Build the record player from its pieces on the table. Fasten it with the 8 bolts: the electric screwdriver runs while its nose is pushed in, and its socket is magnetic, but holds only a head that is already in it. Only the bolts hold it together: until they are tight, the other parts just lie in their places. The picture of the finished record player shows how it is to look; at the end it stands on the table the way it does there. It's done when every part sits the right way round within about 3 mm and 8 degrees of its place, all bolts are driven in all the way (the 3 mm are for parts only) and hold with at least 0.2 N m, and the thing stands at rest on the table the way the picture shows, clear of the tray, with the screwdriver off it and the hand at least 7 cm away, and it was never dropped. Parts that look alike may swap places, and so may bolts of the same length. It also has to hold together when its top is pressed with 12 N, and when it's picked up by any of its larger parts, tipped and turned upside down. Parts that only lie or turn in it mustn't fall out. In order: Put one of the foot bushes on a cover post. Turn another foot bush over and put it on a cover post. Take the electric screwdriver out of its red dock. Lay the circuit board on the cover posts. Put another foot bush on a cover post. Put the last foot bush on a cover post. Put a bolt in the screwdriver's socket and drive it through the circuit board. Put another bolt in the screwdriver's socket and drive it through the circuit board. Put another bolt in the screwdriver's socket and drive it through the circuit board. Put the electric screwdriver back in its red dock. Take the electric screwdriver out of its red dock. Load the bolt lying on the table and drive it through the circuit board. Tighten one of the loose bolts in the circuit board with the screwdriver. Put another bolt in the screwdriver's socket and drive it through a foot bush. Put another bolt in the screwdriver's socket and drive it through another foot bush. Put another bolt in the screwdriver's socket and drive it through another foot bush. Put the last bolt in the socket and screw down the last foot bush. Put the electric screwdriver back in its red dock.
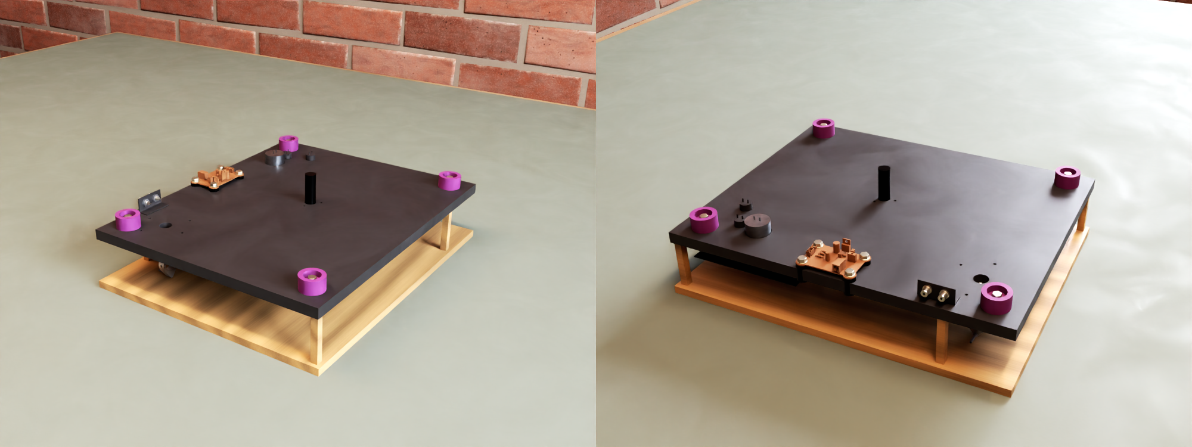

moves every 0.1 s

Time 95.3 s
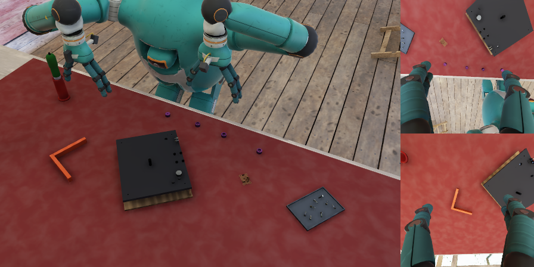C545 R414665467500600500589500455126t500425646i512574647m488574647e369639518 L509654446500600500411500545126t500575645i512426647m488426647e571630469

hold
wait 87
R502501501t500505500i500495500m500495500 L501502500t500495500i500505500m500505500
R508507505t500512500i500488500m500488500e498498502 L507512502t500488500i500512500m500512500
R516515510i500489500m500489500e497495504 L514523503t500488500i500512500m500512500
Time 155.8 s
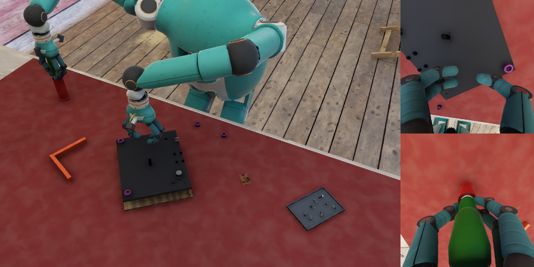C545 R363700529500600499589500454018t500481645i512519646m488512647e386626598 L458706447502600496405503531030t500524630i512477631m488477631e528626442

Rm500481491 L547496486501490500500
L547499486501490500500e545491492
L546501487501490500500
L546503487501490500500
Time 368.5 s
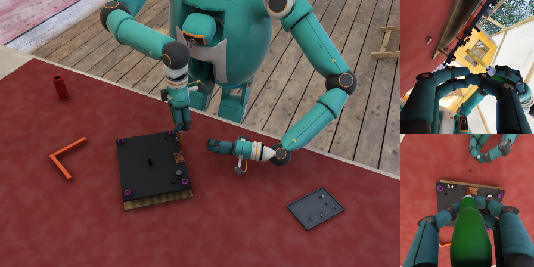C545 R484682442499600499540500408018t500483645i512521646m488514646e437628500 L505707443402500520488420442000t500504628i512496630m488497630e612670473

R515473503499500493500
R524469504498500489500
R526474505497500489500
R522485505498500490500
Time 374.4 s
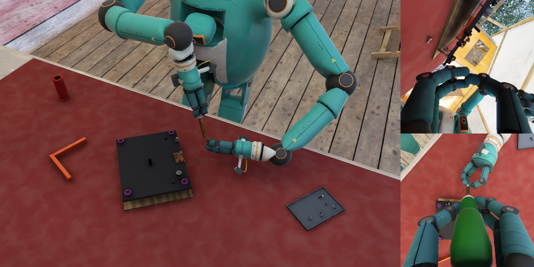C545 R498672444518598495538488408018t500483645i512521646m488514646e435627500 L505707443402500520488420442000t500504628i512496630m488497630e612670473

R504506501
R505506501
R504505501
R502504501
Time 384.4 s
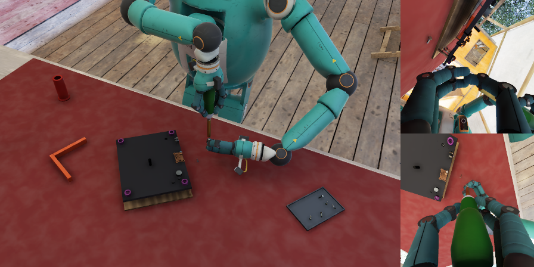C545 R506670442507600499578495562018t500483645i512521646m488514646e453620496 L505707443402500520488420442000t500503628i512496630m488496631e612670473

R486495501496501486500
R487500502496501487500
R493504501498500492500
R498506500
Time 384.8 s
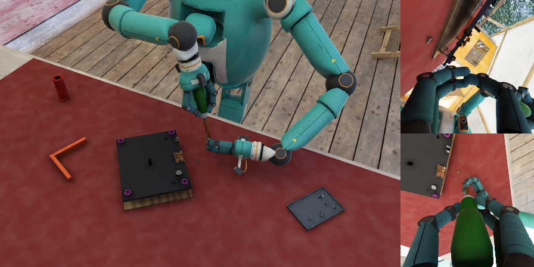C545 R502670442522597494577486562018t500483645i512521646m488514646e439626499 L505707443402500520488420442000t500503628i512496630m488496631e612670473

R501504500
hold
hold
hold
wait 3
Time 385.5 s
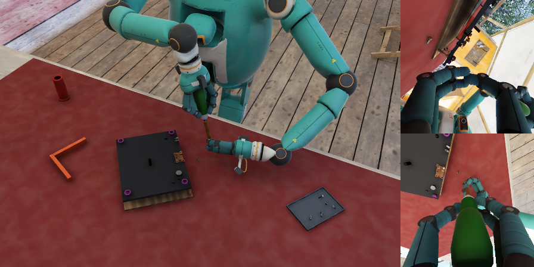C545 R502671442522597495577486562018t500483645i512521646m488514646e439627499 L505707443402500520488420442000t500503628i512496630m488496631e612670473

hold
hold
Rt500522490
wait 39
R500500501
R499503502e496499502
R497506504
R496506505
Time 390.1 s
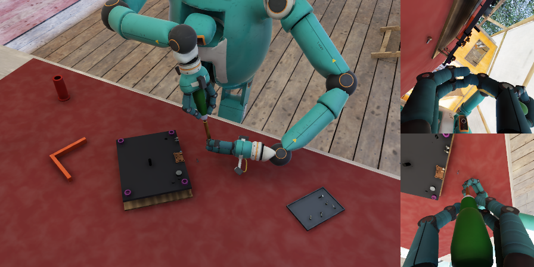C545 R502672443522597495577486562018t500483645i512521646m488514646e438627499 L505707443402500520488420442000t500503628i512496630m488496631e612670473

R496506505
R498505503500500499500
R499503501
R500501500
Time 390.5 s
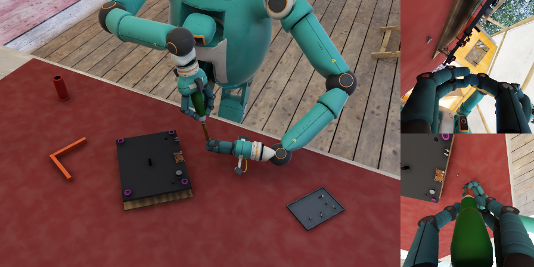C545 R501675444523597494577486562018t500483645i512521646m488514646e435629500 L505707443402500520488420442000t500503628i512496630m488496631e612670473

L500499500t500495497i500506497m500506496
hold
hold
Lt500495497m500506496
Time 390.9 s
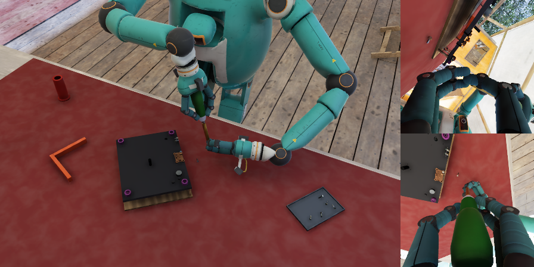C545 R501675444523597494577485562018t500483645i512521646m488514646e435629500 L505707443402500520488420442000t500502627i512497630m488497631e612670473

hold
Li500506497
Lm500506496
hold
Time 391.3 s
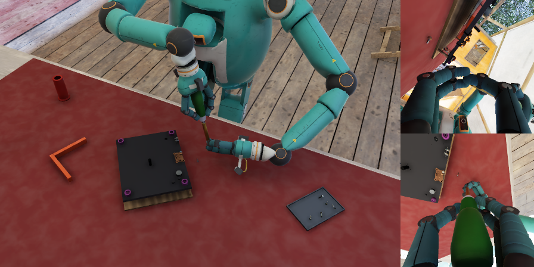C545 R501675444523597494577486562018t500483645i512521646m488514646e435629500 L505707443402500520488420442000t500502627i512497630m488497631e612670473

hold
hold
Lt500495497
R502500500500500501500
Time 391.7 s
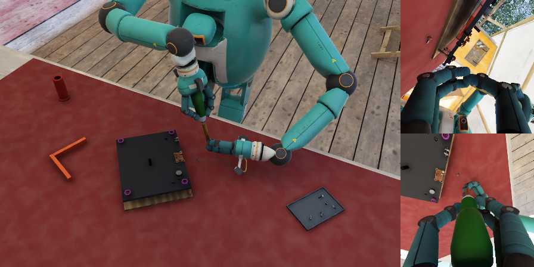C545 R501675444523597494577486562018t500483645i512521646m488514646e435629500 L505707443402500520488420442000t500502627i512497630m488498631e612670473

R506499499501500505500
R511497499502501509500
R513497499502504511500
R512498499502508512500
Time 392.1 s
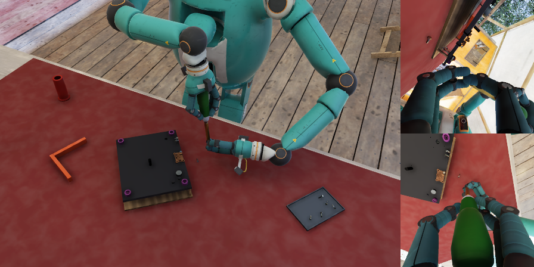C545 R504675444512599496580493560018t500483645i512521646m488514646e444625498 L505707443402500520488420442000t500502627i512497630m488498631e612670473

R510499499503520510500
R507500499502533508500
R503500500501542504500
R499500501499547501500e503497500
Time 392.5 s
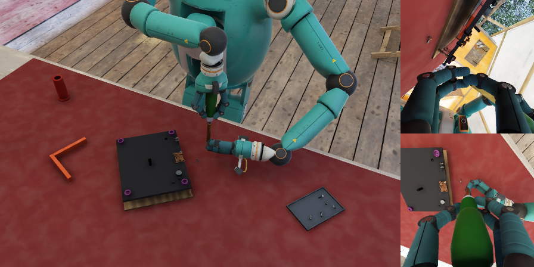C545 R507675443499600497598502518018t500483645i512521646m488514646e454622496 L505707443402500520488420442000t500502627i512497630m488498631e612670473

R498500502499550500500
R498500502499550500500
R499501502499550499500
R500500502499550499500
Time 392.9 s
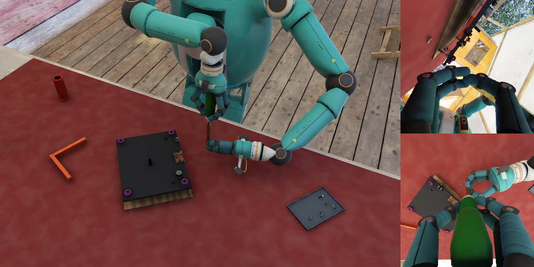C545 R507675444497600497584501445018t500483645i512521646m488514646e454623496 L505707443402500520488420442000t500501627i512497630m488498631e612670473

R500499501499550500500e502499500
R500500502499549500500
R500500502499530500500
R500500501500505500500 Lt500497499i500505498m500504497
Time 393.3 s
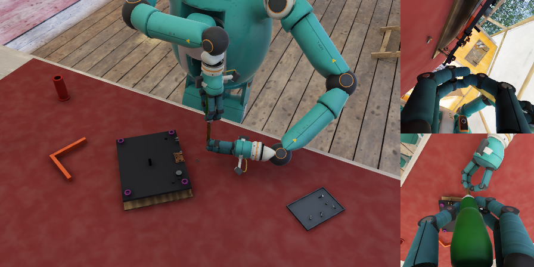C545 R507675444495600497534499406018t500483645i512521646m488514646e454623496 L505707443402500520488420442000t500501627i512497630m488498631e612670473

R500498500 Lt500499500i500503499m500502498
R500497500
R500497500500499500500 Li500503499
hold
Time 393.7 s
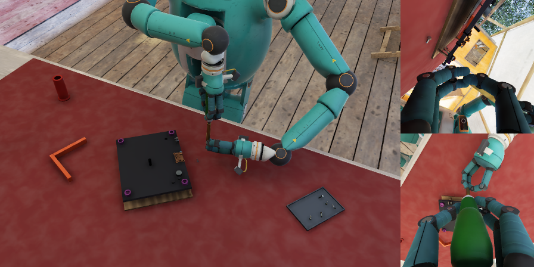C545 R506674444495600497537499407018t500483645i512521646m488514646e454623496 L505707443402500520488420442000t500502627i512496630m488498631e612670473

Lt500499500
hold
Lt500503502i500501500m500499500
hold
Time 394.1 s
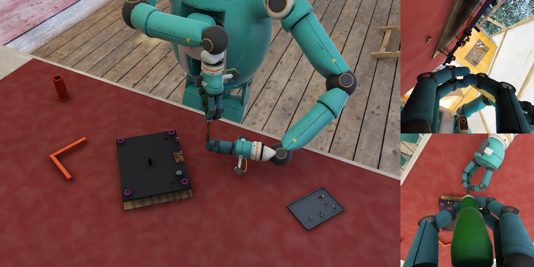C545 R506674444495600497538500407018t500483645i512521646m488514646e454623496 L505707443402500520488420442000t500502628i512496631m488497631e612670473

R501498500 Lm500499499
Lt500501500i500501499m500501498
R500498500 Lt500499499i500502498
Lt500497499i500503498m500502499
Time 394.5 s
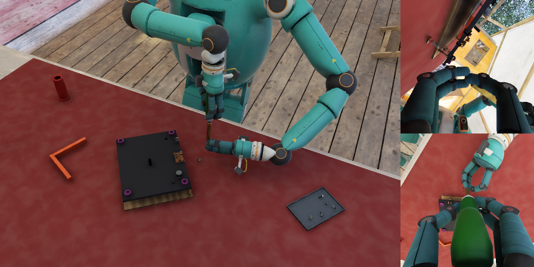C545 R507674444495600497538500407018t500483645i512521646m488514646e454623496 L505707443402500520488420442000t500504629i512496631m488497630e612670473

Lt500496498i500503498m500503498
hold
Lt500498499m500501499
Lt500499500i500502499
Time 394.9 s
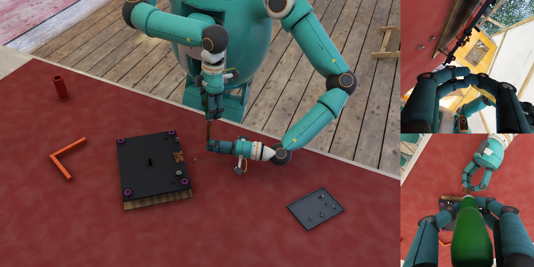C545 R507674444495600497538500407018t500483645i512521646m488514646e454622496 L505707443402500520488420442000t500503628i512496630m488498630e612670473

hold
Lt500499499
Lt500499499
hold
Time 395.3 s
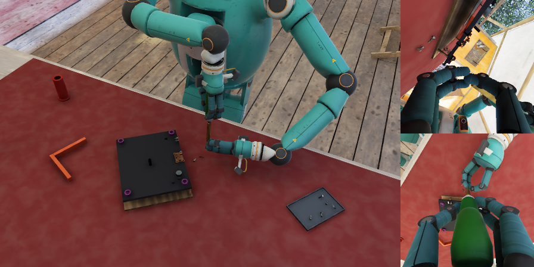C545 R507674444495600497538499407018t500483645i512521646m488514646e454623496 L505707443402500520488420442000t500503628i512496631m488497630e612670473

Lt500498499i500503498m500502499
hold
hold
Ri500477490
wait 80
R500498500 L501500500m500501499
R500493500 L503500500t500502500i500499499m500498500
R497489502 L505500499t500507501i500494500m500493501
